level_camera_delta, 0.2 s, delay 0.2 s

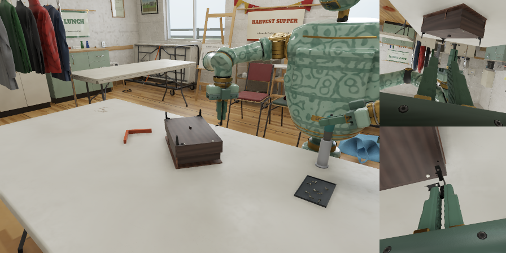R 117 318 914, 0 100 0, 98 0 21, 6. L 419 279 743, -70 40 60, -67 -5 -74, 14. Base. Camera 515, 0 36 93, 100 1 0

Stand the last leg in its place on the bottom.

R499500501500500500494 L499500502500500500500 B504511500
